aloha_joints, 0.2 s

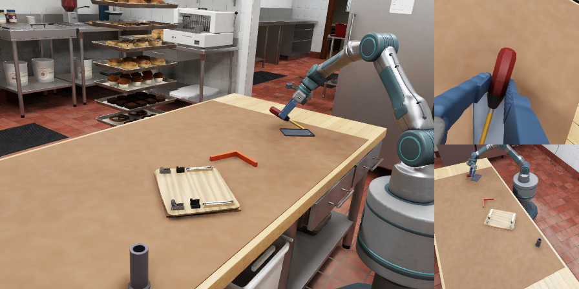R joints 32 39 83 40 45 101, 688 -267 80, 48 25 -84, 38 -92 -5, 30. Torso joints 6. Base. Camera -102 1409 609, 53 -77 -36, -81 -59 7
[0.550, 0.687, 1.456, 0.705, 0.793, 1.770, 0.34, 0.006, 0.000, 0.000, 0.000]

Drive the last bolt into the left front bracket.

[0.539, 0.674, 1.499, 0.683, 0.724, 1.776, 0.00, 0.006, 0.000, 0.000, 0.000]
